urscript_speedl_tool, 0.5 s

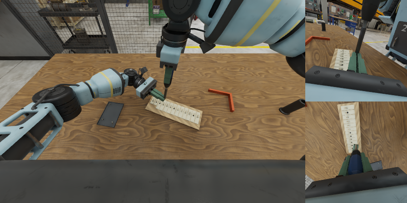R 57 252 287, 0 100 0, -29 0 -96, 28. L 49 389 293, 80 10 -58, -59 0 -81, 3. Base. Head 0 55. Camera 1265, 0 82 57, 100 0 0

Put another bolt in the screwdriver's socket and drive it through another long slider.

speedl(in_tool([0.000, 0.000, -0.008, 0.00, 0.00, 0.00]), a=5) # right
rq_move(255) # right
speedl(in_tool([0.000, 0.000, 0.000, 0.00, 0.00, 0.00]), a=5) # left
rq_move(243) # left
set_base([0.000, 0.000, 0.000])
set_head([0.00, 0.00])
